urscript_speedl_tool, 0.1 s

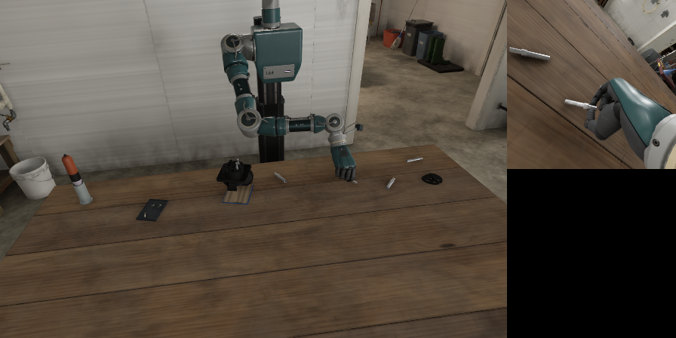R 312 730 980, 0 100 0, 25 0 -97, 0, tips 17 35 106, 18 57 108, 6 44 68, -10 41 60, -22 40 55. Base. Camera 761, -3 56 83, 100 6 0

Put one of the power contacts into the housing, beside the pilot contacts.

speedl(in_tool([-0.002, -0.001, -0.051, 0.00, -0.27, 0.00]), a=5)
rq_move(253)
set_thumb([0.000, 0.010, -0.005])
set_index([0.000, 0.000, 0.000])
set_middle([0.000, 0.000, -0.010])
set_ring([0.000, 0.005, -0.015])
set_little([0.004, 0.005, -0.011])
set_base([0.000, 0.000, 0.00])
